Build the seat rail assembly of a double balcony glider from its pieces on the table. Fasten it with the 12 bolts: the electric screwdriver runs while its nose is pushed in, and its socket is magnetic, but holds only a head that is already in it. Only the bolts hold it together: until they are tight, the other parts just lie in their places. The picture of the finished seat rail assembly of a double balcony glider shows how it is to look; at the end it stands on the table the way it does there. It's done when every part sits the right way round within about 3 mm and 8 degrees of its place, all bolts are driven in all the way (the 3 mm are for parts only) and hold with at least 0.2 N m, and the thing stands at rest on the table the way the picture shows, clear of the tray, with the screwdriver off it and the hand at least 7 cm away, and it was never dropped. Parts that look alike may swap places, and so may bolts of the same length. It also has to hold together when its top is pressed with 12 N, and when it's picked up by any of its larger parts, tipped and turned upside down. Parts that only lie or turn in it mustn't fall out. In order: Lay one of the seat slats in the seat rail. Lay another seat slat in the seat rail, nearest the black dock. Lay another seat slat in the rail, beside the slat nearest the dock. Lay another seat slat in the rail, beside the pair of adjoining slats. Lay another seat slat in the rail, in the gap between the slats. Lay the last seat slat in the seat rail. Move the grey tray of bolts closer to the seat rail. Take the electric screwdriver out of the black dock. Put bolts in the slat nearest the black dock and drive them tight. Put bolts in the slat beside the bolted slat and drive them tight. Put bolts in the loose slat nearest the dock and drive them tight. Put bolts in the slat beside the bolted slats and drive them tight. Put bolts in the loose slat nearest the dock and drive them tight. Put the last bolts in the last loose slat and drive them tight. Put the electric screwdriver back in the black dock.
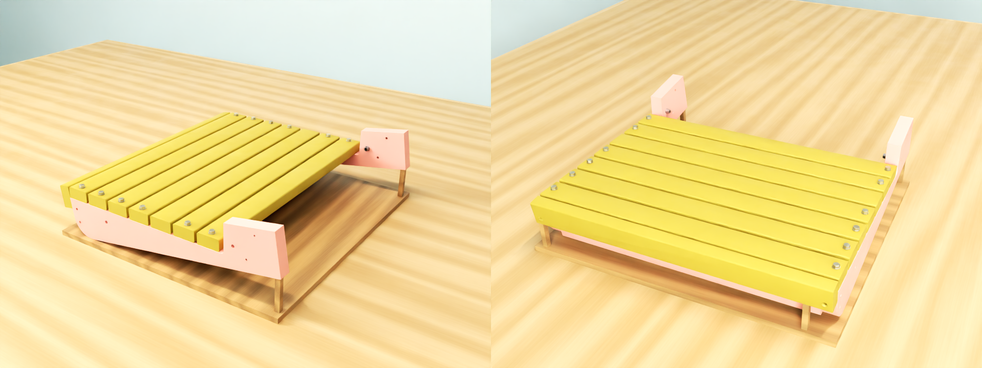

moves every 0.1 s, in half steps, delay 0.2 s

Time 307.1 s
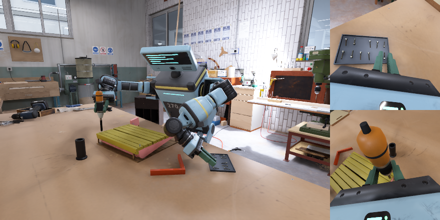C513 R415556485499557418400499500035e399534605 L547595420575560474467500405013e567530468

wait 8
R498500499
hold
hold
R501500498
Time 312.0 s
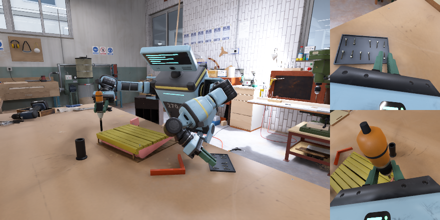C513 R415556485499557418400499500035e399535605 L547595420575560474467500405013e567530468

hold
hold
hold
Re527680452
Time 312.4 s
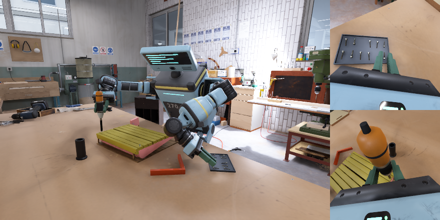C513 R415556485499557418400499500035e399535605 L547595420575560474467500405013e567530468

hold
R489506504
R484508505
R490510503
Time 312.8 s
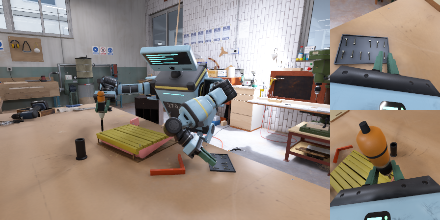C513 R417556485499559419400496498035e402554599 L547595419575560474467500405013e567530468

hold
hold
R498508499
hold
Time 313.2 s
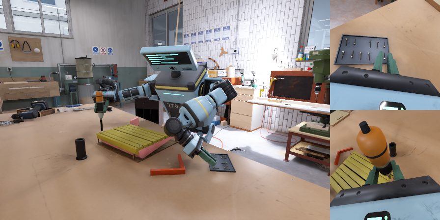C513 R415557485500557418400500500035e402558600 L547595420575560474467500405013e567530468

R498510499
hold
hold
hold
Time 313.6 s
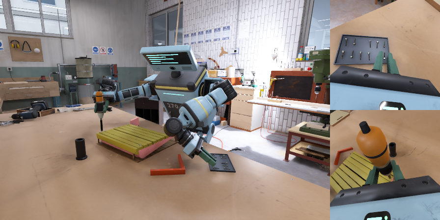C513 R415557485500557418400500500035e402558600 L547595420575560474467500405013e567530468

R498510499
hold
hold
hold
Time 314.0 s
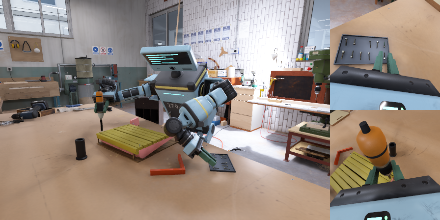C513 R415557485500557418400500500035e402558600 L547595420575560474467500405013e567530468

hold
hold
hold
hold
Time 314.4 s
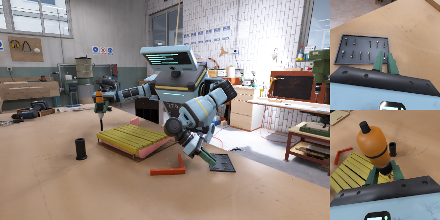C513 R415557486500557418400500500035e402558600 L547595420575560474467500405013e567530468

hold
hold
hold
hold
